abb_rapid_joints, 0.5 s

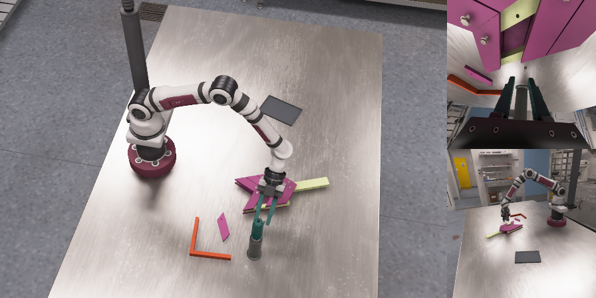R joints 6 55 89 -65 60 113, 426 -189 35, -10 -58 -81, 99 -15 -1, 29. Camera 445 -1022 1514, -11 59 -80, 98 19 1
MoveAbsJ [5.9,54.8,88.8,-65.2,60.0,113.0], vmax, fine, tool0;
g_MoveTo 28.7;

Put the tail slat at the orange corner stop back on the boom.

MoveAbsJ [17.8,37.2,102.4,-44.8,48.6,77.9], vmax, fine, tool0;
g_MoveTo 39.0;
